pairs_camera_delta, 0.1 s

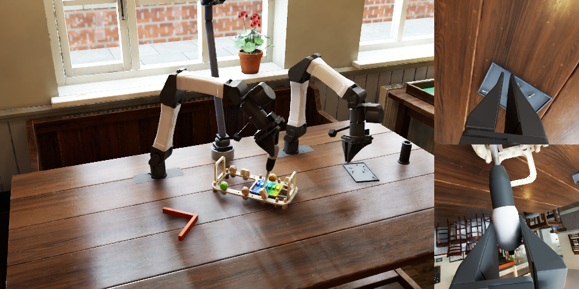R 194 25 1651, 64 76 6, 41 -41 82, 34. L 508 57 1844, 4 98 19, -40 -16 90, 10. Camera 952, -1 -90 -44

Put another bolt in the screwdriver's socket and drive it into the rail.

R: position x=+0 y=+0 z=+0 grip=-10 | L: position x=+8 y=+0 z=+5 rotation rx=+0.9 ry=-3.6 rz=-0.9
